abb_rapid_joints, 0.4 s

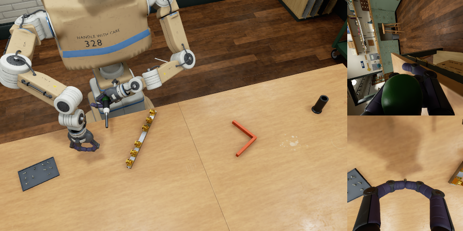R joints 106 18 -117 75 -71 18 81, 473 -231 73, -1 0 -100, 42 91 0, 0, tips 0 -7 129, 0 6 129. L joints 45 9 -68 97 -49 -6 43, 243 -152 69, -22 -88 -42, 9 41 -91, 0, tips 0 1 140, 0 19 72. Torso joints 426. Base. Camera 1150 -151 1131, -54 24 -81, 40 92 1
T_ROB_R: MoveAbsJ [105.6,18.4,-117.2,74.8,-70.9,17.9,81.3], vmax, fine, tool0;
T_ROB_R: g_MoveTo 0.0;
T_ROB_R: Set_thumb [0.0,-6.7,128.6];
T_ROB_R: Set_index [0.0,6.2,129.5];
T_ROB_L: MoveAbsJ [44.7,9.1,-68.0,96.8,-48.8,-5.9,42.6], vmax, fine, tool0;
T_ROB_L: g_MoveTo 0.0;
T_ROB_L: Set_thumb [0.0,1.5,139.9];
T_ROB_L: Set_index [0.0,19.0,71.8];
Set_torso [426.3];
Set_base [0.0,0.0,0.0];

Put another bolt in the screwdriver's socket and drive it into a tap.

T_ROB_R: MoveAbsJ [106.3,6.3,-114.9,68.7,-72.8,21.3,78.8], vmax, fine, tool0;
T_ROB_R: Set_thumb [0.0,-3.6,127.6];
T_ROB_R: Set_index [0.0,1.1,126.5];
T_ROB_L: MoveAbsJ [44.8,9.0,-68.2,96.7,-48.9,-6.2,42.5], vmax, fine, tool0;
T_ROB_L: Set_thumb [0.0,-4.3,137.8];
T_ROB_L: Set_index [-1.0,-10.5,19.8];
Set_torso [427.4];
Set_base [0.0,-0.2,0.0];
